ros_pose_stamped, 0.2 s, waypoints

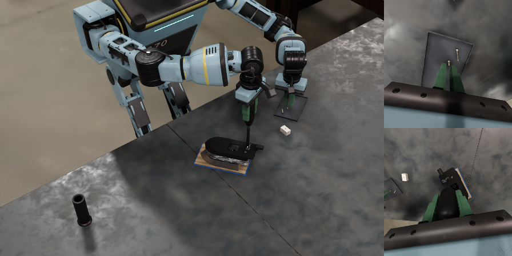R 604 -7 999, 1 0 -100, 34 -94 1, 35. L 477 308 787, 0 -1 -100, -85 -52 0, 9. Base. Camera 1572 -868 2164, -61 40 -69, 58 81 -4
right_pose: {position: {x: 0.6045, y: -0.0071, z: 0.9989}, orientation: {x: 0.985, y: 0.173, z: 0.005, w: 0.003}}
right_gripper: {position: 0.0350}
left_pose: {position: {x: 0.4769, y: 0.3080, z: 0.7865}, orientation: {x: 0.873, y: -0.488, z: 0.004, w: 0.005}}
left_gripper: {position: 0.0092}
base: {forward: 0.0000, left: 0.0000, turn_left: 0.000}

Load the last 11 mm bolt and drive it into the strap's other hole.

right_pose: {position: {x: 0.6048, y: -0.0068, z: 0.9973}, orientation: {x: 0.985, y: 0.173, z: 0.005, w: 0.003}}
right_gripper: {position: 0.0000}
left_pose: {position: {x: 0.4767, y: 0.3081, z: 0.7808}, orientation: {x: 0.874, y: -0.485, z: 0.003, w: 0.005}}
left_gripper: {position: 0.0096}
base: {forward: -0.0001, left: -0.0002, turn_left: 0.000}
